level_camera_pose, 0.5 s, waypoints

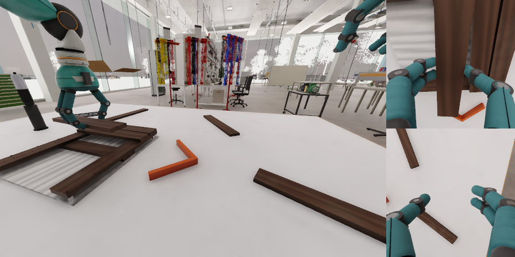R 367 -65 325, 0 91 42, 100 -1 0, 69, tips 0 -44 145, 12 43 147, -12 42 146. L -303 122 362, -1 100 -1, 40 2 92, 40, tips 0 29 145, 12 -29 146, -12 -29 146. Base. Head 0 22. Camera 228, 0 37 93, 100 0 0
R592484331500591542600499500069t500500500i500500500m500500500 L424530341499600499540502592040t500500500i500500500m500500500 B500500500 E500500

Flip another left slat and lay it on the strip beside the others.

R592484331500591542600500500070t500501500i500499500 L424533341499600499540501592025t500470487i500526492m500525492 B500500501
